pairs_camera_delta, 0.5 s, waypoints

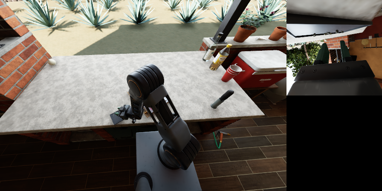R -187 125 730, -81 7 59, -34 76 -55, 34. Base. Head -4 54. Camera 716, 0 -59 -81

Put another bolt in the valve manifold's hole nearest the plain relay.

position x=-9 y=+17 z=+3 rotation rx=+1.4 ry=-0.5 rz=+4.2 | base forward=+0 left=+0 turn_left=+0.0 | head pan=-0.1 tilt=+0.0
